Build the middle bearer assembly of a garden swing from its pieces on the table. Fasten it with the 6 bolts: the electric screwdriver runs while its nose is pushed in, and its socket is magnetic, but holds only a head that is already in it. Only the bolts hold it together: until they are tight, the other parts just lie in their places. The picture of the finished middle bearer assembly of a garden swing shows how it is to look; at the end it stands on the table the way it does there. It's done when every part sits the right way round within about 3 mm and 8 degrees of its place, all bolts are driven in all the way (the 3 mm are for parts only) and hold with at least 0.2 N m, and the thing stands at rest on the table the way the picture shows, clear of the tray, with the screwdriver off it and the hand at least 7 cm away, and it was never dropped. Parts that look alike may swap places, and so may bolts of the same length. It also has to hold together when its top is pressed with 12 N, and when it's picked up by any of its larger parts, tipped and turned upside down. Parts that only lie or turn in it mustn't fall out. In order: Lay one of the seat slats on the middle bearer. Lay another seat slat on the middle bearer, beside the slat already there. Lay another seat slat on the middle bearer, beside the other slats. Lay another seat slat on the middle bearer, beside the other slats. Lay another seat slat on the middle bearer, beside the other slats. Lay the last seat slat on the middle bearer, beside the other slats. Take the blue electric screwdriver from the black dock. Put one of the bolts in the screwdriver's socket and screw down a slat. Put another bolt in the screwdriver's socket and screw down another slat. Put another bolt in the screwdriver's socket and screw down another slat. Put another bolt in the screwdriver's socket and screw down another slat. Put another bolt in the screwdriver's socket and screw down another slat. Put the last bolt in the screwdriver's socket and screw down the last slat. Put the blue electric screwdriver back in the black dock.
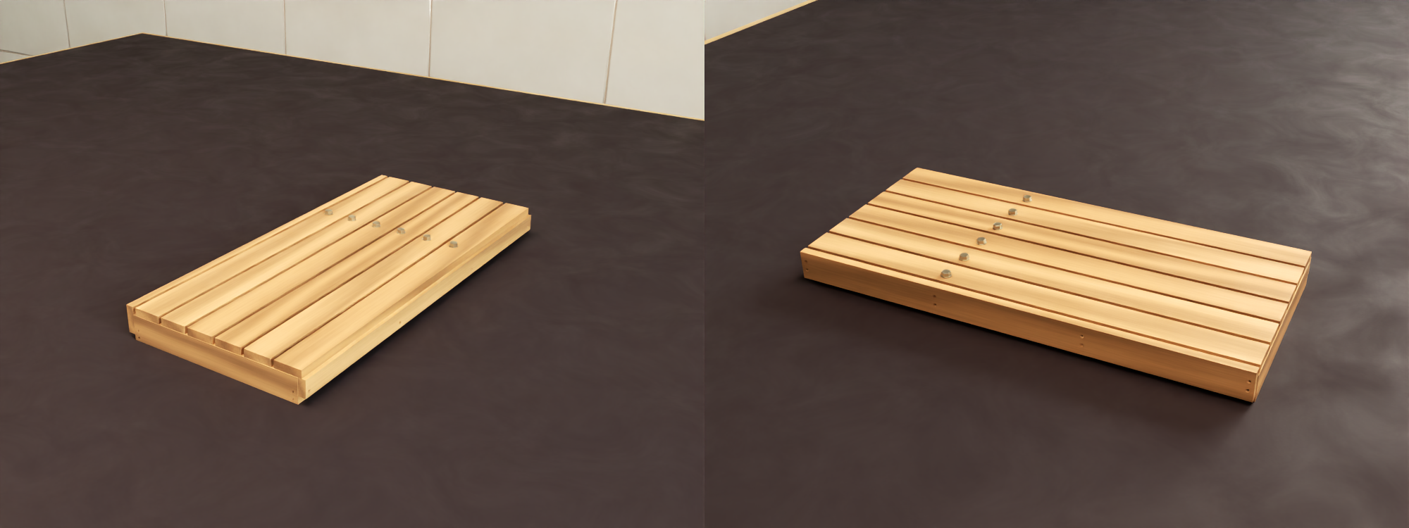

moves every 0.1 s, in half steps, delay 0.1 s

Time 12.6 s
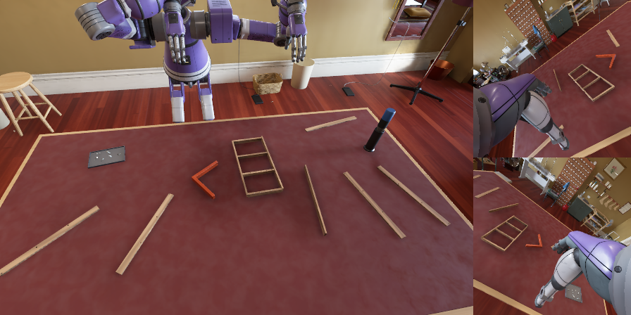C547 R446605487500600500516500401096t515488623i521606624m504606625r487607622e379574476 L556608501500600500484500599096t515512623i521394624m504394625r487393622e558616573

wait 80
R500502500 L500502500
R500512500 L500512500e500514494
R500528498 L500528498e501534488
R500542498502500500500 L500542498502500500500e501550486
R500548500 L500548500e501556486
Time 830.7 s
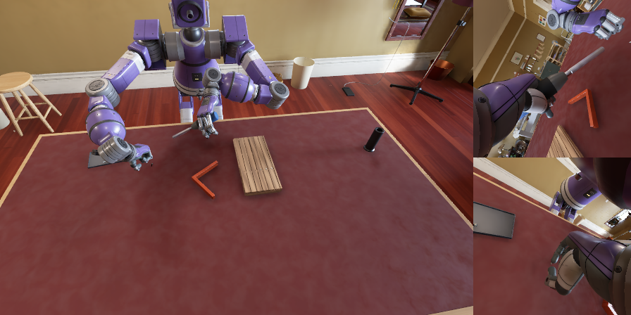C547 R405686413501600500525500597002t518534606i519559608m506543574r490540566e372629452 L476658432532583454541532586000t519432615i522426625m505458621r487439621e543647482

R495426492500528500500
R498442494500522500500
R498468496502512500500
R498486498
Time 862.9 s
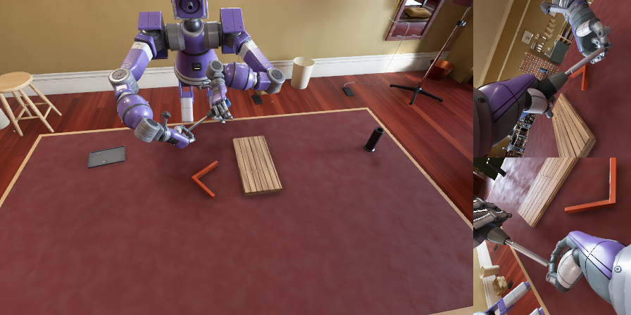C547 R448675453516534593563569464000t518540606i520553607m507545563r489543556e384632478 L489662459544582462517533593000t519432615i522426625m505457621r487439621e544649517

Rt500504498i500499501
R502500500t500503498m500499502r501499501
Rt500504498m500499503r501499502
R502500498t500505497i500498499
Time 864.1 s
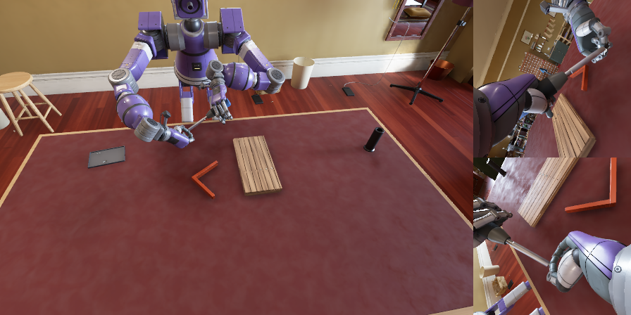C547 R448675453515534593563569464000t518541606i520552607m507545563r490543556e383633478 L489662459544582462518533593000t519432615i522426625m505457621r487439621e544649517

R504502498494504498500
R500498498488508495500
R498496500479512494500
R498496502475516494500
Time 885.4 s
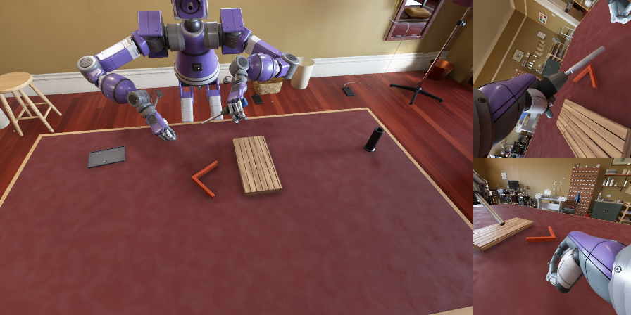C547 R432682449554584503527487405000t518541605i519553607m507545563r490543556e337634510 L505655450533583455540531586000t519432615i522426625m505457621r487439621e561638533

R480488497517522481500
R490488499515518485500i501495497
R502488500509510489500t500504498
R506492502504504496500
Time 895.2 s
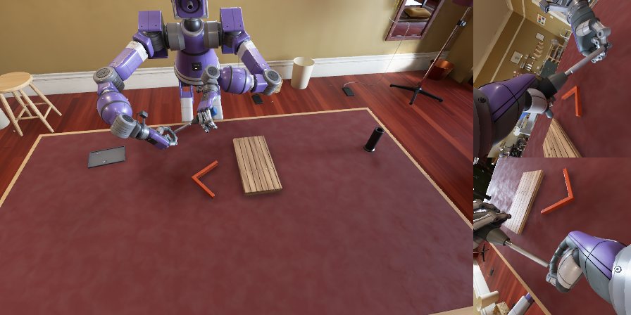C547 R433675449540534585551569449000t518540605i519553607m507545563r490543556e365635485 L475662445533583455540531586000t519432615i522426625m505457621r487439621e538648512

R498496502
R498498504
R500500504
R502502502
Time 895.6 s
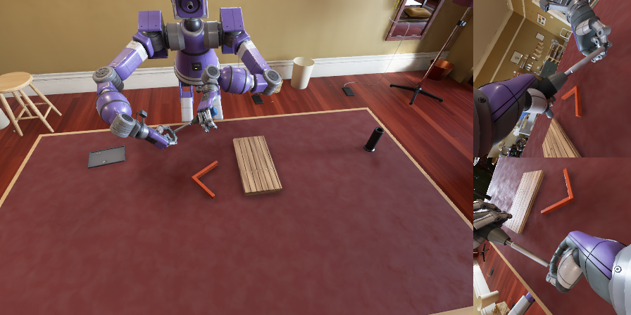C547 R433675449540534585551569449000t518540605i519553607m507545563r490543556e364635486 L475662445533583455540531586000t519432615i522426625m505457621r487439621e538648512

R502502500498502500500
R502500500496504500500
R502498500490506499500
R502498500482510499500
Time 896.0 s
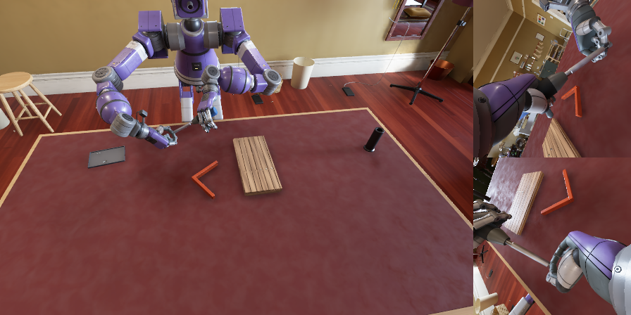C547 R433675449541535584550568447000t518540605i519553607m507545563r490543556e363635486 L475663445533583455540531586000t519432615i522426625m505457621r487439621e538648512

R500496502476514500500
R498496502474518498500
R498496502472518498500
R498498504470518500500
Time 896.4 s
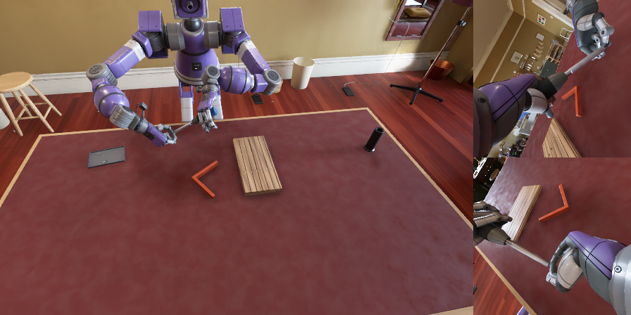C547 R433675449550548572544558431000t518540605i519553607m507545563r490543556e354634492 L475662445533583455540531586000t519432615i522426625m505458621r487439621e538648512

R498498504472518498500
R498498502476516498500
R500498502482512499500
Rt501504499i501494496
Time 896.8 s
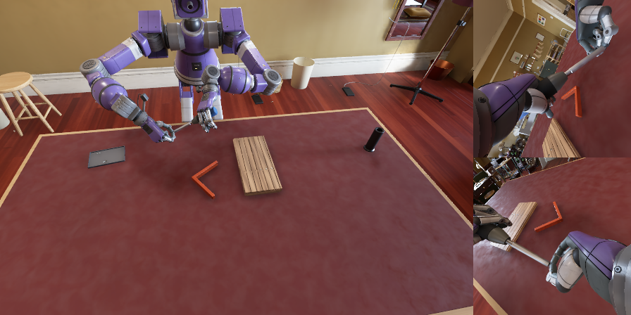C547 R433675449558561553535541416000t518540605i519553607m507545563r490543556e345633499 L475662445533583455540531586000t519432615i522426625m505458621r487439621e538648512

hold
R502500500500500500500
hold
hold
hold
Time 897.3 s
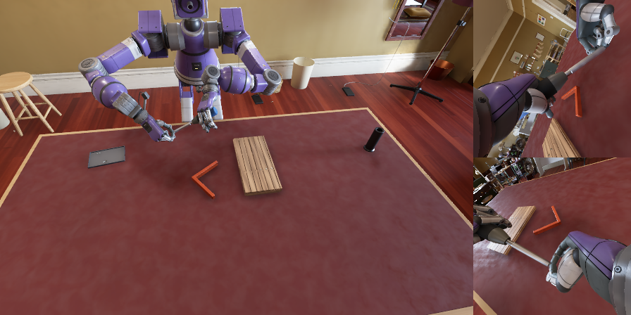C547 R433675449560563550532538413000t518541606i519553607m507545563r490543556e344632500 L475662445533583455540531586000t519432615i522426625m505457621r487439621e538648512

hold
R500500500498500500500
R498498500492504501500
R498500500486510501500
R498502502478514500500e479488520
R498502502474516500500
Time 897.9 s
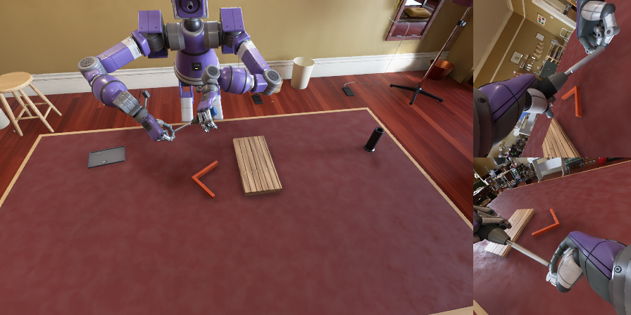C547 R433675448562566543529532410000t518541606i519553607m507545563r490543556e342632502 L475662445533583455540531586000t519432615i522426625m505458621r487439621e538648512

R498500502474516500500
R498500502474516498500
R500500504474518498500
R500500504476516500500t500505497i500497499 L500498502498500500500
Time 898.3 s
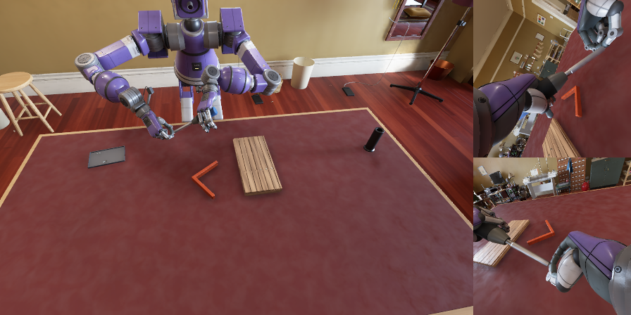C547 R433676448566572522518513402000t518541606i519552606m507545563r490543556e337630507 L475663445533583455540531586000t519432615i522426625m505457621r487439621e538648512

R500500504478512500500
R500500500504498500500t500505497m500501499 L500498500
Ri501496499
L500498498502500502500
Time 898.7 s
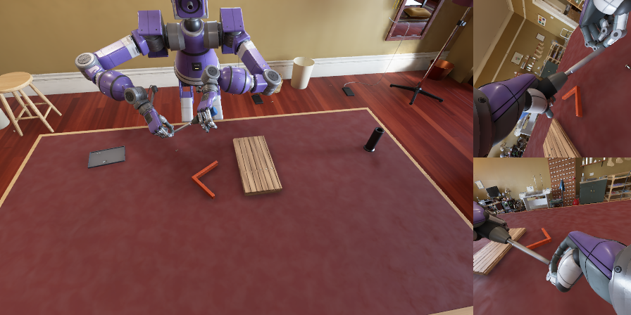C547 R433676448567573511511504401000t518542605i519552606m507545563r490543556e336631510 L475663445534582454540532586000t519432615i522426625m505457621r487439621e538648512

Ri501496498
Rt500505497
Ri500496498
hold
hold
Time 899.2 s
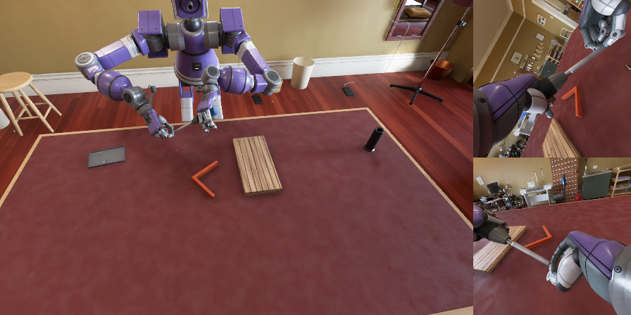C547 R433676448567573513513506401000t518542606i519552607m507546562r490543556e336631509 L475663445533583455540531586000t519432615i522426625m505458621r487439621e538648512

Rm500499501
Rt500501499i500500499m500499504r500498503
Rt500496500i499505501m500498509r500499505
Rt500494501i499507501m500499510r500497507
Rr500498507
Rm500500502r500499505
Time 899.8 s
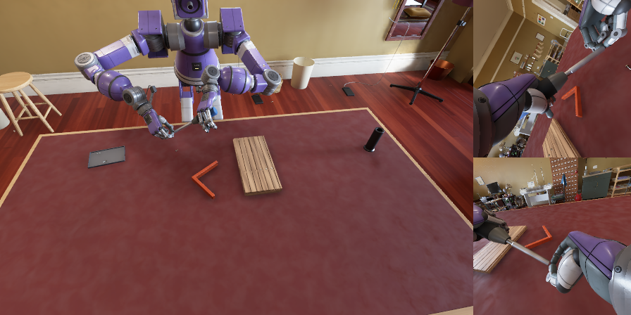C547 R433676448567573513513506401000t518538606i519556607m507543571r490541561e336631509 L475663445533583455540531586000t519432615i522426625m505457621r487439621e538648512

R498500500m499500501
R492504499
R486506497m500500501
R484508499
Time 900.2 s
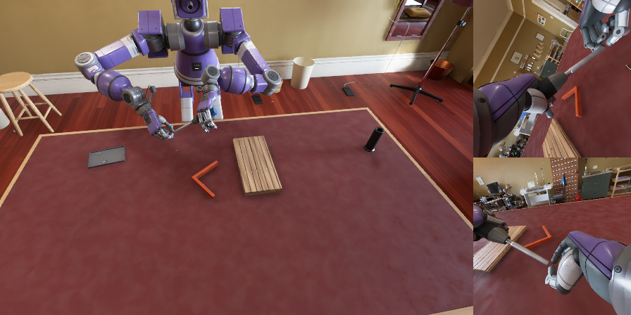C547 R433676448567573513513506401000t518536607i518559608m506543574r490540566e336631510 L475663445533583455540531586000t519432615i522426625m505458621r487439621e538648512

R488506501
R494502500
hold
hold
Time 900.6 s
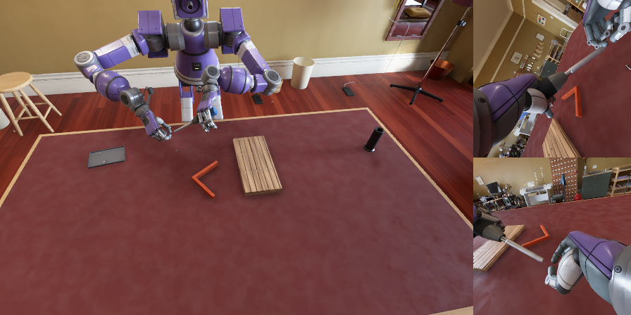C547 R430677448567573513513506401001t518536607i518559608m506543574r490540566e335630511 L475663445533583455540531586000t519432615i522426625m505458621r487439621e538648512

R500500500
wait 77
R496500500500500502500t500499500i500501500 L500498498
R486502497502504506500 L499498484500506500500
R469504492507510512500 L497498466502512500500
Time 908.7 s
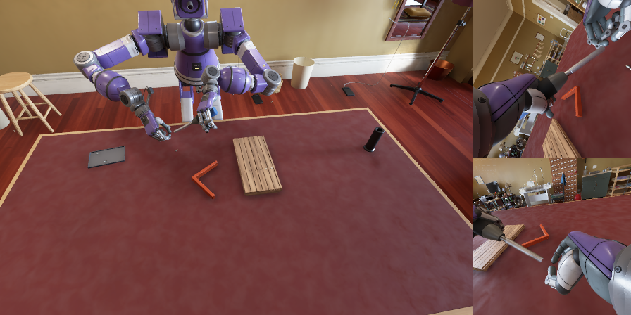C547 R429677448566574513512506401001t518535607i518559608m506543574r490540566e335630511 L475663444533583454541531586000t519432615i522426625m505458621r487439621e538648512

R451506488509516517500 L498498442504518502500
R439508483512520521500 L497496426506526502500
R428508481514522525500 L495496412506532502500
R423508484512524525500 L493496404504534502500e490466477
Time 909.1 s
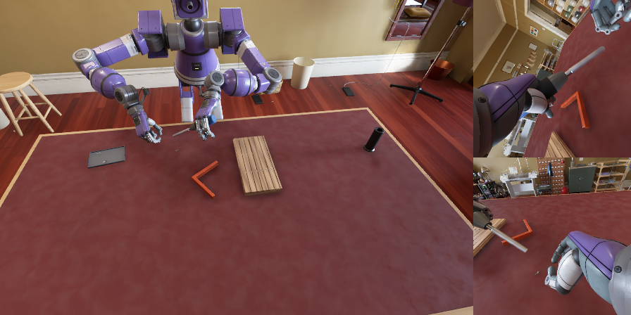C547 R417679445557581511498515401002t518535607i518560608m506543574r490540566e333628513 L474662430526584453555527579000t519432615i522426625m505457621r487439621e538645510

R425508484510526525500 L491498402502534502500
R427506483510526525500 L489500405502534502500
R424506482510526525500 L493498408500532502500
R424508482508526525500 L496494424498526502500
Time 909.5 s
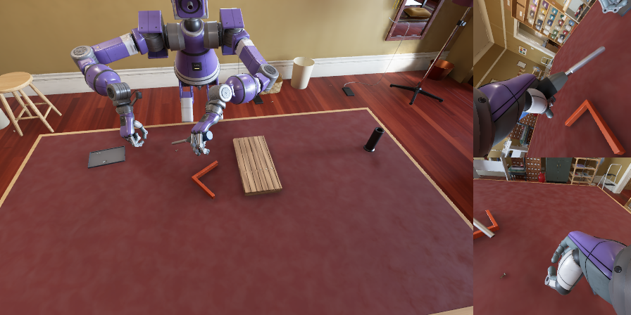C547 R400681441543590508475520405002t518535607i518560608m506543574r490540566e332626514 L471663409514586450573525564000t519432615i522426625m505457621r487439621e533638503

R423508484508528525500 L500492444498520502500
R425506484506528524500e502492494 L499494466498514502500
R422506482504530524500 L501494484e489490493
R422506482502530524500
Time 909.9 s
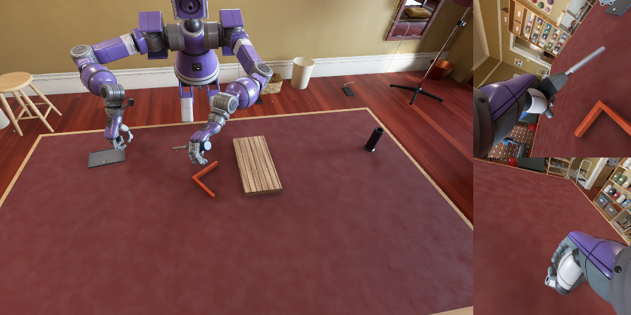C547 R382683437527596506452518414002t518535607i518560608m506543574r490540566e332624514 L470663398507585448581526553000t519432615i522426625m505457621r487439621e525633498

R423514484502528526500 L500496500
R427522485502528524500
R437528487500528522500
R445532490498526522500
